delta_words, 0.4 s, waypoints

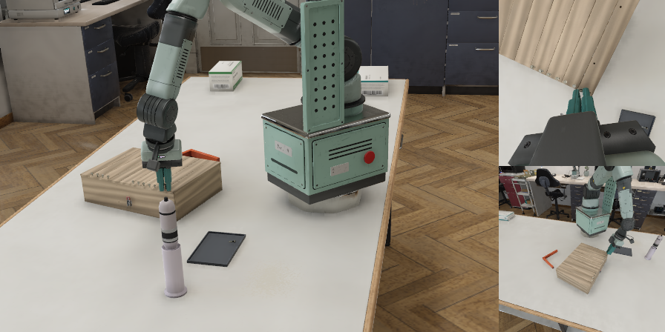R -245 667 1587, -5 95 31, 100 2 8, 6. Camera 772, -2 37 93, 100 5 0

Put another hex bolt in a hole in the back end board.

R down 4 near 1 tipaway 0 close 6
